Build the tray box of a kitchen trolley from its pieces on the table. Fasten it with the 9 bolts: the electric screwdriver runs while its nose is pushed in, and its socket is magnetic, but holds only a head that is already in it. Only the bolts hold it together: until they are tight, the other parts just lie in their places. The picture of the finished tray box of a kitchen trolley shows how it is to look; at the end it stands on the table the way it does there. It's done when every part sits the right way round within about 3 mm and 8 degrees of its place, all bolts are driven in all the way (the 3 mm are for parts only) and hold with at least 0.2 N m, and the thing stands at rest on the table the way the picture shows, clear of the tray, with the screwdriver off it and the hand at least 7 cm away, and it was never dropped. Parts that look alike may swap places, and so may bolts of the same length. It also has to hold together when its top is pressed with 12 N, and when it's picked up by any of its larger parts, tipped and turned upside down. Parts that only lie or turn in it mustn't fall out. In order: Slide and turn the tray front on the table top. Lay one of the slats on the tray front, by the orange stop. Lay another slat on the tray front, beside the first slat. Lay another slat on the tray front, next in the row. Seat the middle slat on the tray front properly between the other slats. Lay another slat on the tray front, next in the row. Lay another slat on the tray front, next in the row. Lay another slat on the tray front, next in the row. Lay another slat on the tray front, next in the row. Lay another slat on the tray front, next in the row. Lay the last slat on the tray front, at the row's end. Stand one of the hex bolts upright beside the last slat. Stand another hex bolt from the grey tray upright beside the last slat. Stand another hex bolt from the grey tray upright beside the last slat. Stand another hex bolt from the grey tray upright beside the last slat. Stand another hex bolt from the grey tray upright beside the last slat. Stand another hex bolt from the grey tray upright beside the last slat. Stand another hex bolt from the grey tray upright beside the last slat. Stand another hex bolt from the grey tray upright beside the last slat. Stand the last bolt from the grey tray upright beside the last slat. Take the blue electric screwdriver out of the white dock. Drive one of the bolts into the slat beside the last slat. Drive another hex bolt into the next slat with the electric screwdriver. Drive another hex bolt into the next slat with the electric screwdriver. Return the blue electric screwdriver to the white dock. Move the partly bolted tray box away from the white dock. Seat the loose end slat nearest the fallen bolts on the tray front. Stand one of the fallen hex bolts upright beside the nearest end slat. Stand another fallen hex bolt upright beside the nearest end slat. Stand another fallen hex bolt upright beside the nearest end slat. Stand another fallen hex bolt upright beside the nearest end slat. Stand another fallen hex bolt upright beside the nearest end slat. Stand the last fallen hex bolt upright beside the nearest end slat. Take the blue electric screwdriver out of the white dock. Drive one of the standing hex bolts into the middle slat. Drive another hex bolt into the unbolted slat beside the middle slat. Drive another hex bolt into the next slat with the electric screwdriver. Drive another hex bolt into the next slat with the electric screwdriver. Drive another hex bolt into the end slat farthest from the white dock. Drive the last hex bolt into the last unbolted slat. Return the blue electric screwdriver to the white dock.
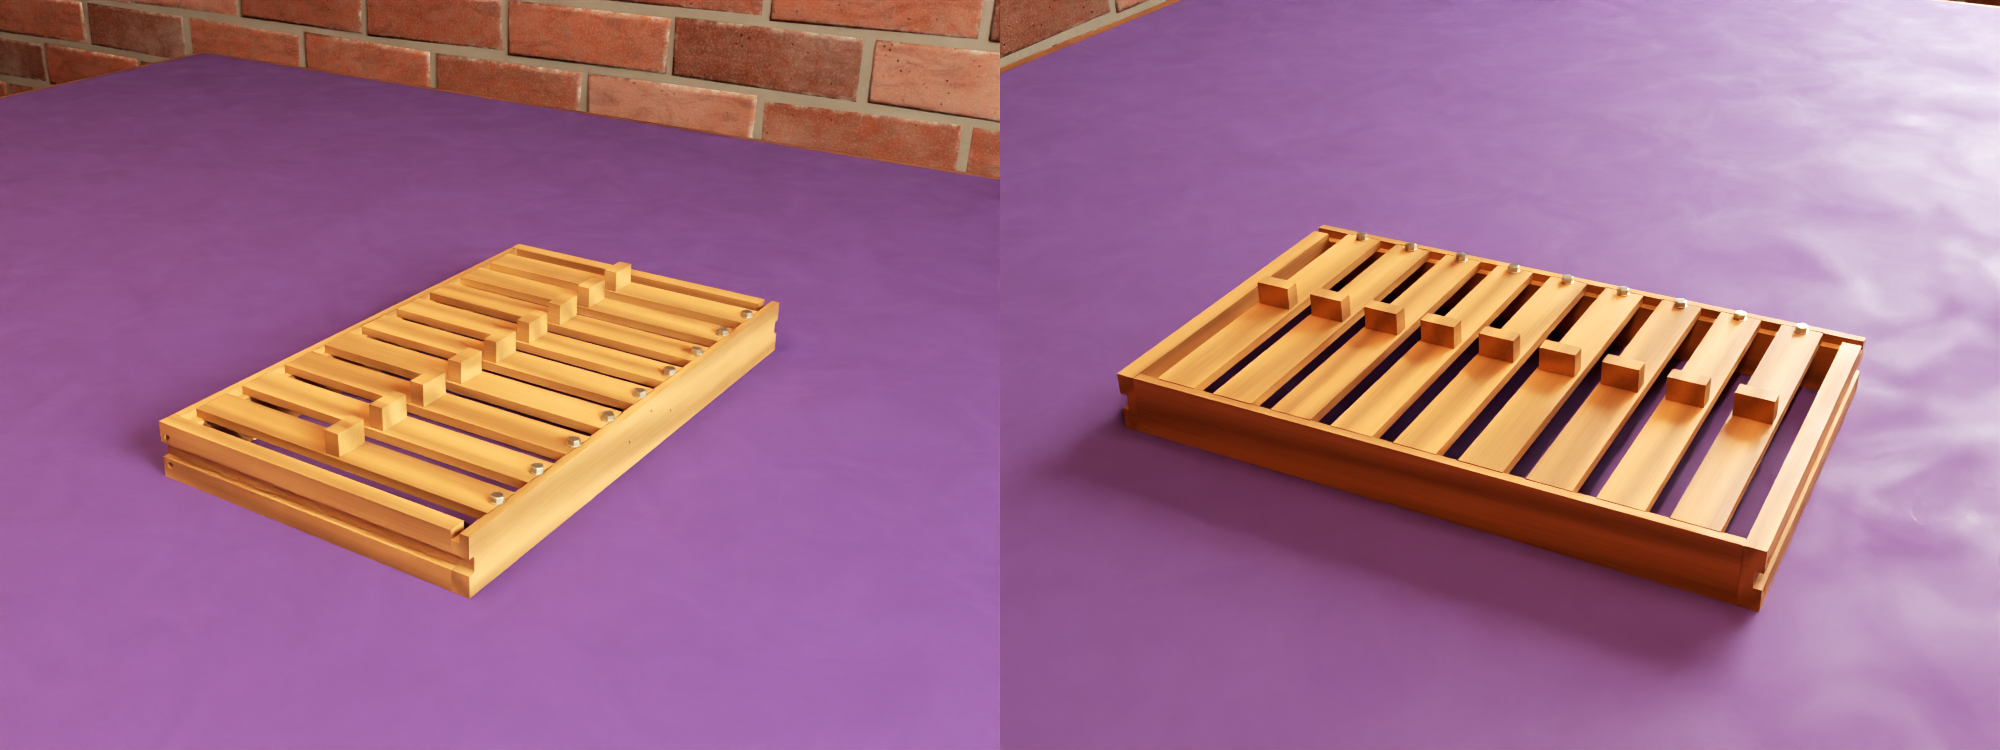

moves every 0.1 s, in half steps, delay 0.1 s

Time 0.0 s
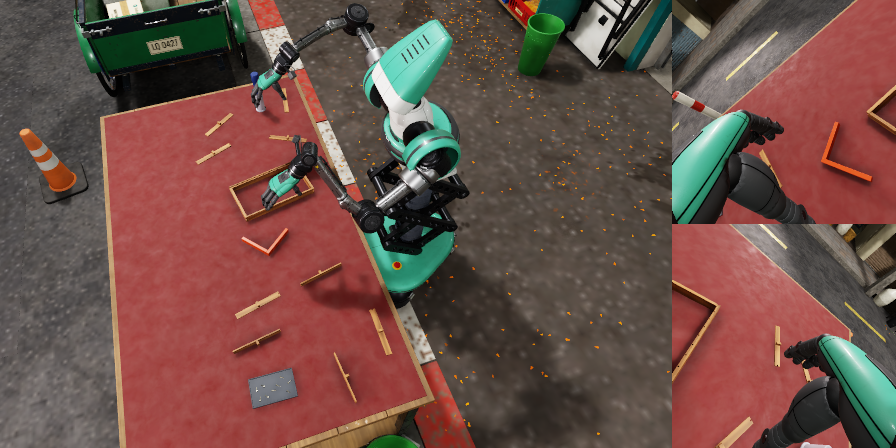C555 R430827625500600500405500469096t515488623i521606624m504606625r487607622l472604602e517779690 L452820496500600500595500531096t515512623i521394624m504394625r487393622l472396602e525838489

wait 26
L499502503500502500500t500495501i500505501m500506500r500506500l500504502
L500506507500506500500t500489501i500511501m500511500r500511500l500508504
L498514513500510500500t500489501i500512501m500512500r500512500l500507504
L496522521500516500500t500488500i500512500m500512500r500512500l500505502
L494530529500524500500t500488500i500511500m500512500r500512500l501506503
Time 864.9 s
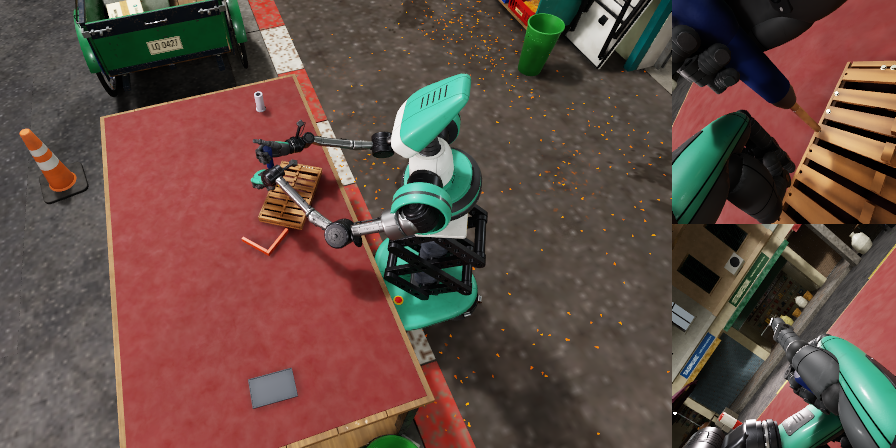C555 R426839555466491406406493534000t567595580i522546581m505540577r489536571l471543574e546869602 L426880553500600500565500424000t521456581i517452625m507457574r490460566l478461559e501848478

R503494501
hold
hold
hold
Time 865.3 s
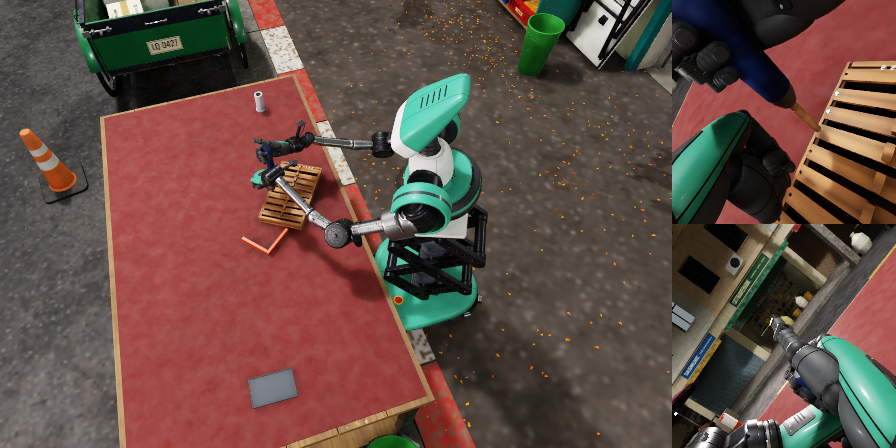C555 R426839555466490406406493534000t567595580i522546581m505540577r489536570l471543574e546869603 L426880553500600500565500424000t521456581i517452625m507457574r490460566l478461559e501848478

hold
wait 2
R500500500
R500502500
R500504500
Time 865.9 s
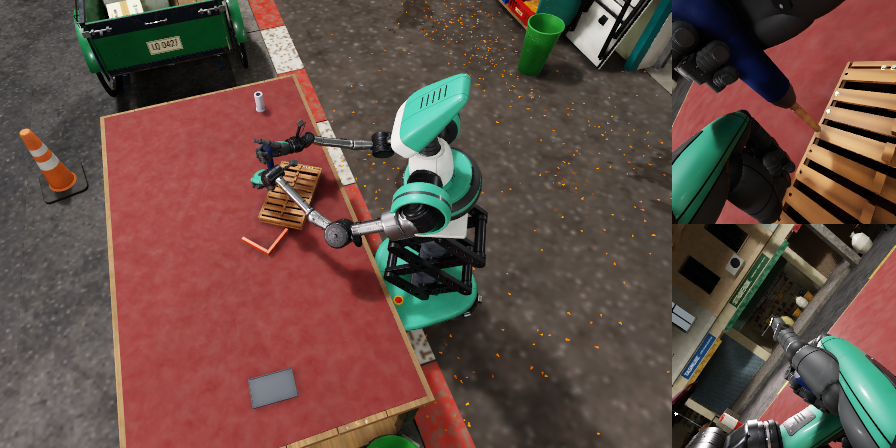C555 R426839555466490406406493534000t567595580i522546581m505540577r489536570l471543574e546869602 L426880553500600500565500424000t521456581i517452625m507457574r490460566l478461559e501848478

R502502499
hold
hold
hold
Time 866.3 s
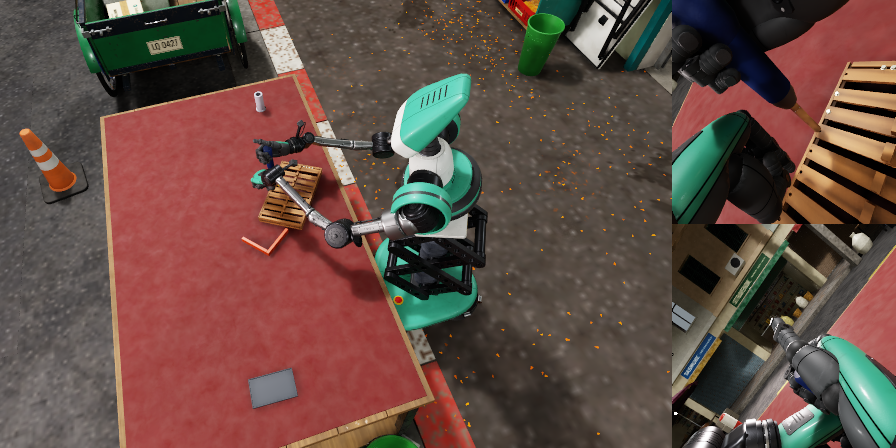C555 R426839555466491406406493534000t567595580i522546581m505540577r489536570l471543574e546869602 L426880553500600500565500424000t521456581i517452625m507457574r490460566l478461559e501848478

hold
hold
hold
R500498500
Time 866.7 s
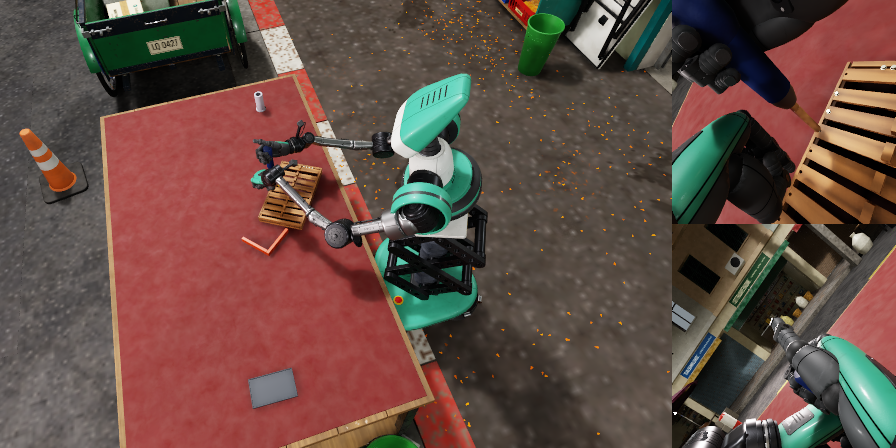C555 R426839555466491406406493534000t567595580i522546581m505540577r489536570l471543574e546869602 L426880553500600500565500424000t521456581i517452625m507457574r490460566l478461559e501848478

R501494502
R500494500
hold
hold
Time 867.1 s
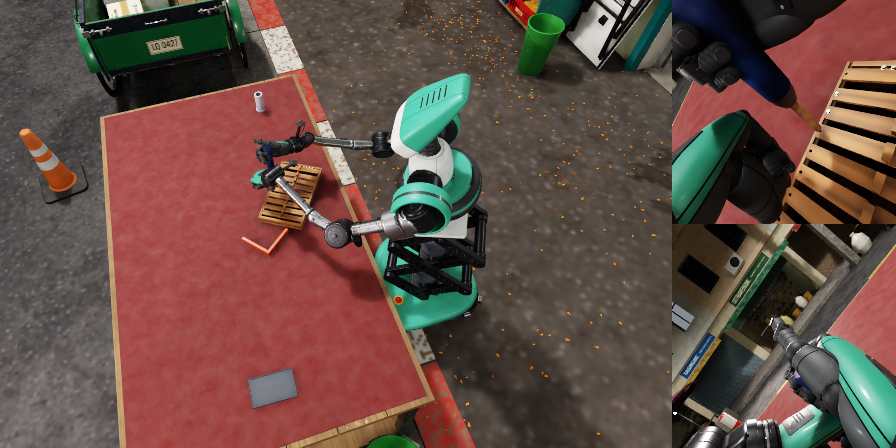C555 R426839555466491406406493534000t567595580i522546581m505540577r489536570l471543574e546869603 L426880553500600500565500424000t521456581i517452625m507457574r490460566l478461559e501848478

hold
hold
hold
hold
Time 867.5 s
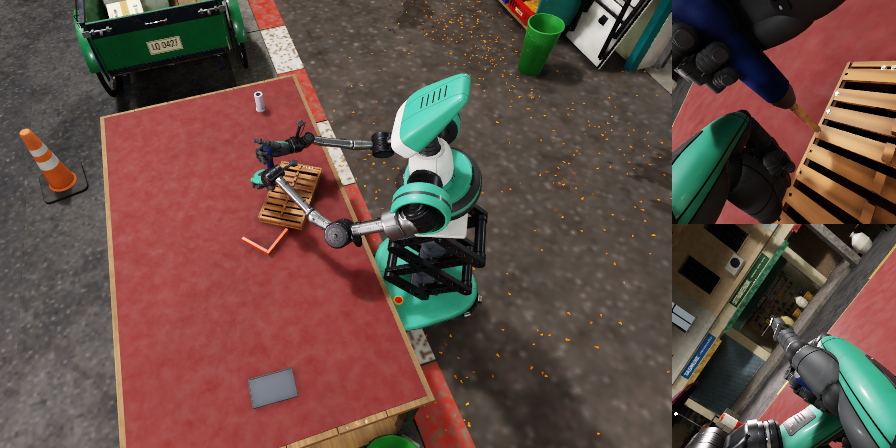C555 R426839555466490406406493534000t567595580i522546581m505540577r489536570l471543574e546869602 L426880553500600500565500424000t521456581i517452625m507457574r490460566l478461559e501848478

hold
hold
R500502500
R500504500
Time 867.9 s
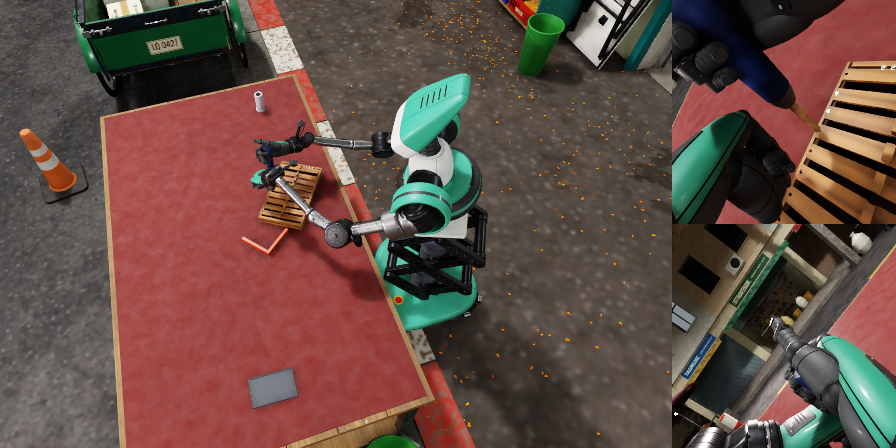C555 R426839555466490406406493534000t567595580i522546581m505540577r489536570l471543574e546869602 L426880553500600500565500424000t521456581i517452625m507457574r490460566l478461559e501848478

R500504500
hold
hold
hold
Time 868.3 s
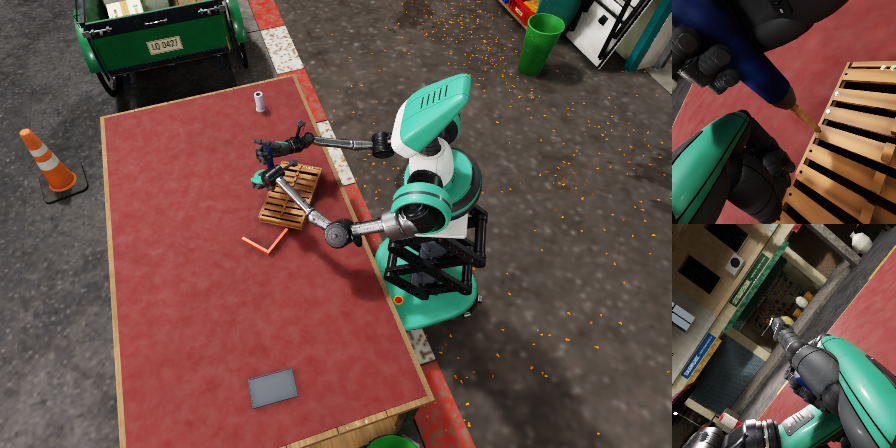C555 R426839555466491406406493534000t567595580i522546581m505540577r489536570l471543574e546869602 L426880553500600500565500424000t521456581i517452625m507457574r490460566l478461559e501848478

hold
hold
hold
R501498502
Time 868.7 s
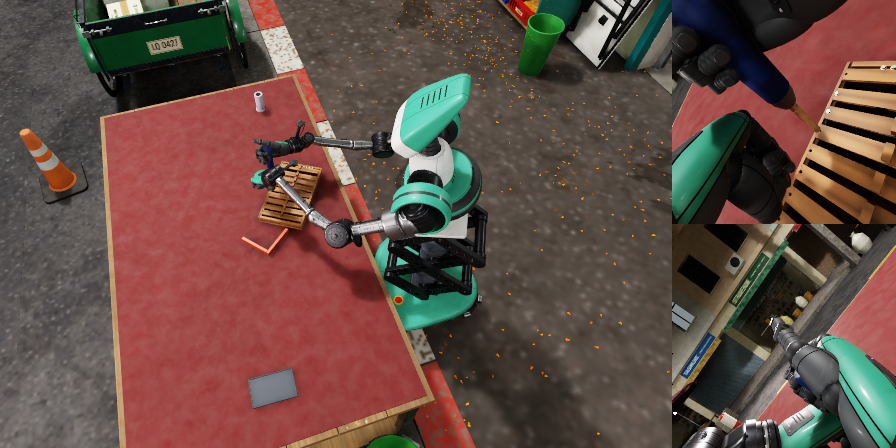C555 R426839555466491406406493534000t567595580i522546581m505540577r489536570l471543574e545869602 L426880553500600500565500424000t521456581i517452625m507457574r490460566l478461559e501848478

R501494502
hold
R501494502
hold
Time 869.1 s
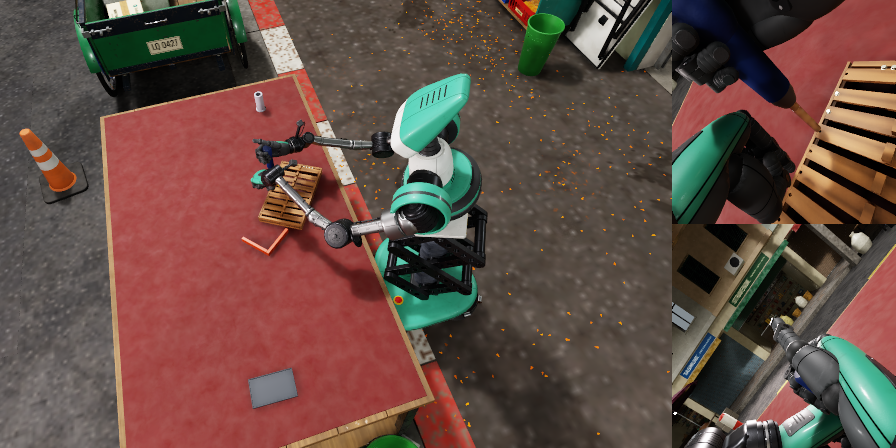C555 R426839555466491406406493534000t567595580i522546581m505540577r489536570l471543574e545869602 L426880553500600500565500424000t521456581i517452625m507457574r490460566l478461559e501848478

hold
hold
hold
hold
hold
